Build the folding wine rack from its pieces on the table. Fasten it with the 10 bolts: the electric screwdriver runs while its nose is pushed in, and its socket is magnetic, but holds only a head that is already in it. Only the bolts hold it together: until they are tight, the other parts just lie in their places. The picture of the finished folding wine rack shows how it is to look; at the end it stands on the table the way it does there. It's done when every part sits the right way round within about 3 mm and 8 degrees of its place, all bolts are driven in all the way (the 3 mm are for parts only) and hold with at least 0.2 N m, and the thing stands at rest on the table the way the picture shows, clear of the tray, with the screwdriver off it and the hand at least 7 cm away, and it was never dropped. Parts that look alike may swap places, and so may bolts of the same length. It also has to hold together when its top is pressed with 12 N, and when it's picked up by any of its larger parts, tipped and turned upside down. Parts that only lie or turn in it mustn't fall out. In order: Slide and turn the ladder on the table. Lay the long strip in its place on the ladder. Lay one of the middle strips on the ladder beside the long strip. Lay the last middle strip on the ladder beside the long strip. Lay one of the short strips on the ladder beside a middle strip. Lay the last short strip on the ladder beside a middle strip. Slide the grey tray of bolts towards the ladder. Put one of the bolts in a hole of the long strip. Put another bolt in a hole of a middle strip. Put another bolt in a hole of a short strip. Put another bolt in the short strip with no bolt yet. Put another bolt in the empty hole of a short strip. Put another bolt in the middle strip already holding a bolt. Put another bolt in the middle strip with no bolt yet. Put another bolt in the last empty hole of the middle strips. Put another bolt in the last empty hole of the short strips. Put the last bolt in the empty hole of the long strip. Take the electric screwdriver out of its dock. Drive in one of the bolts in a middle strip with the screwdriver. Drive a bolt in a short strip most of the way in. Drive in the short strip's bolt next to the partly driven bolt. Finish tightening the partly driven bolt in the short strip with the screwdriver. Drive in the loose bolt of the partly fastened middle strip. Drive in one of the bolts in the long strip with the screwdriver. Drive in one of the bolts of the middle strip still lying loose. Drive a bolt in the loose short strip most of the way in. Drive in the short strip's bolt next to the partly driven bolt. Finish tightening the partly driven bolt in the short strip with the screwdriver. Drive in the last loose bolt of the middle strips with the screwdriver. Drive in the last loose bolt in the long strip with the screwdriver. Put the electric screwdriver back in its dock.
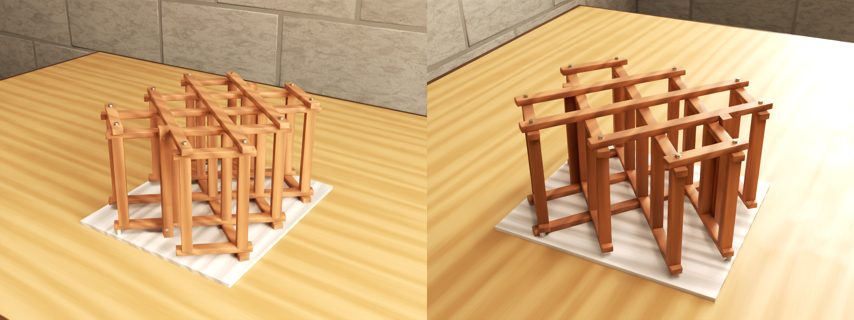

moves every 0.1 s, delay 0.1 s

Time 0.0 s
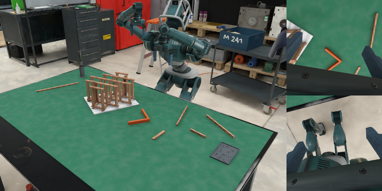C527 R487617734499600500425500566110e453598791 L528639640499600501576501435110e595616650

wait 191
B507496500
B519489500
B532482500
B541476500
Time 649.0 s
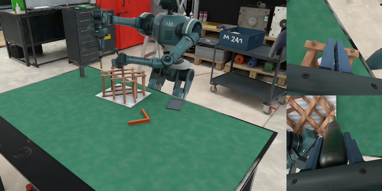C527 R424623674500600500407500537034e427588747 L449664701476552582596501528004e537641652

R504502499
R503502499
R501502499
R500502500
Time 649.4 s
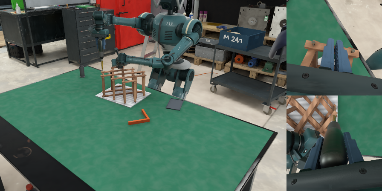C527 R425624674500600500407500537034e427589747 L449664701476552582596501528004e537641652

R500503500
hold
R500502500
hold
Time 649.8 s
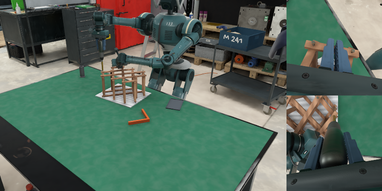C527 R426626674500600500407500537034e427589747 L449664701476552582596501528004e537641652

R500502501
R499503501
R500504500
R500504500501500500500
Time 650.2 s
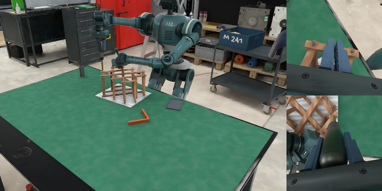C527 R426626674500600499407500537034e427589748 L449664701476552582596501528004e537641652

R500504500
hold
hold
R499505501
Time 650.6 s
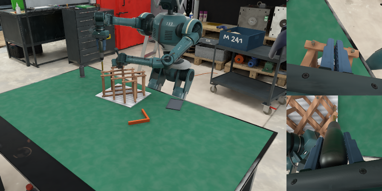C527 R426626674499600499407500537034e427590747 L449664701476552582596501528004e537641652

hold
hold
hold
hold
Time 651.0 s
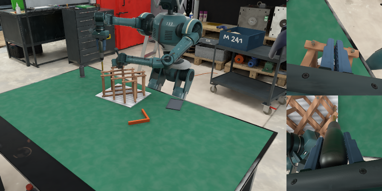C527 R426627674500600499407500537034e427590747 L449664701476552582596501528004e537641652

R499504500
hold
hold
hold
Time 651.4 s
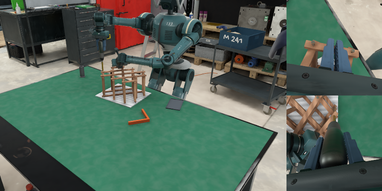C527 R426627674500600499407500537034e427590747 L449664701476552582596501528004e537641652

hold
hold
R499504501
hold
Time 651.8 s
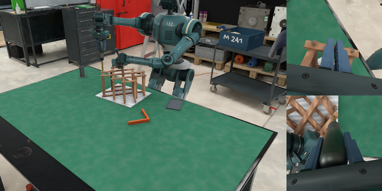C527 R426627674500600499407500537034e427590747 L449664701476552582596501528004e537641652

hold
R499505501
hold
hold
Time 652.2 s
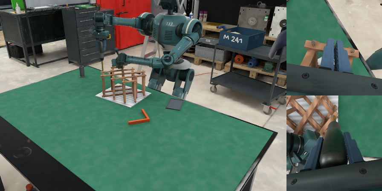C527 R426627674500600499407500537034e427590748 L449664701476552582596501528004e537641652

hold
hold
R499505500
Re500498500
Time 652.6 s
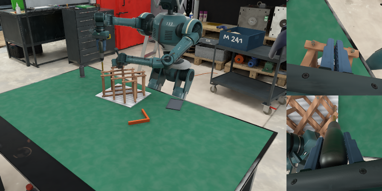C527 R426627674500600499407500537034e427590748 L449664701476552582596501528004e537641652

hold
hold
hold
R498505501
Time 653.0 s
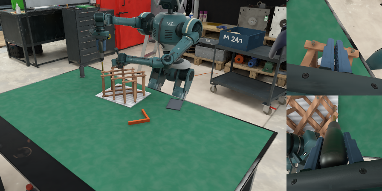C527 R426627674500600499407500537034e427589748 L449664701476552582596501528004e537640652

hold
R499505501
hold
hold
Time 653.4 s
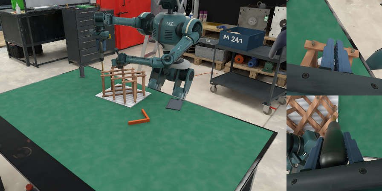C527 R426627674500600499407500537034e427589748 L449664701476552582596501528004e537640652

hold
R499505501
hold
hold
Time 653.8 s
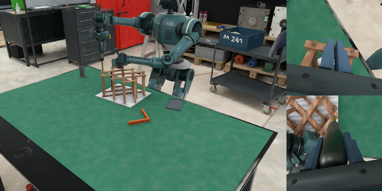C527 R426627674500600499407500537034e427589748 L449664701476552582596501528004e537640652

R499505500
R498506501
hold
R499505501
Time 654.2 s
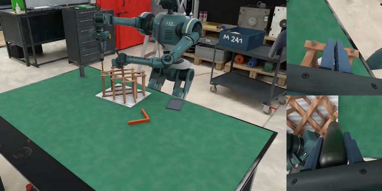C527 R426628674500600499407500537034e427590748 L449664701476552582596501528004e537640652

hold
hold
hold
hold
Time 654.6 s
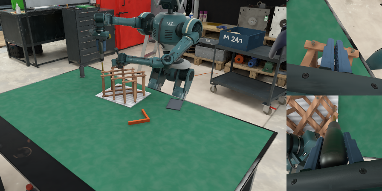C527 R426628674500600499407500537034e427590748 L449664701476552582596501528004e537640652

R499506500
hold
hold
hold
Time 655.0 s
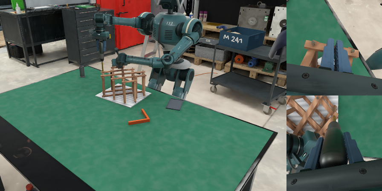C527 R426628674500600499407500537034e427590748 L449664701476552582596501528004e537640652

hold
hold
R499506501
hold
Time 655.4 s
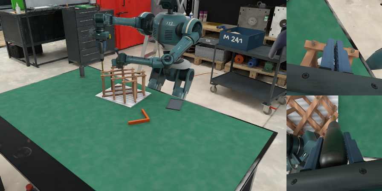C527 R426628674500600499407500537034e427590748 L449664701476552582596501528004e537640652

hold
hold
hold
hold
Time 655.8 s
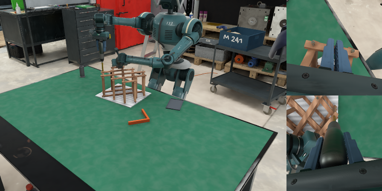C527 R426628674500600499407500537034e427590748 L449664701476552582596501528004e537640652

hold
hold
hold
hold
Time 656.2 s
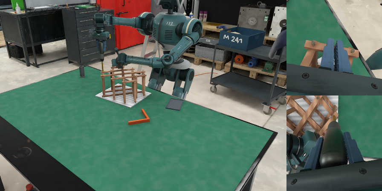C527 R426628674500600499407500537034e427590748 L449664701476552582596501528004e537640652

hold
hold
hold
hold
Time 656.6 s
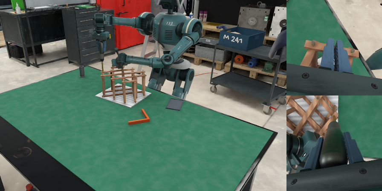C527 R426628674500600499407500537034e427590748 L449664701476552582596501528004e537640652

hold
hold
hold
hold
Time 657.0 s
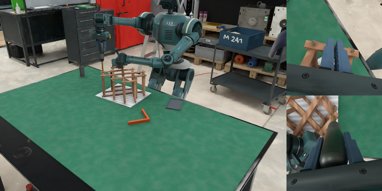C527 R426628674500600499407500537034e427590748 L449664701476552582596501528004e537640652

hold
hold
R498505501
hold
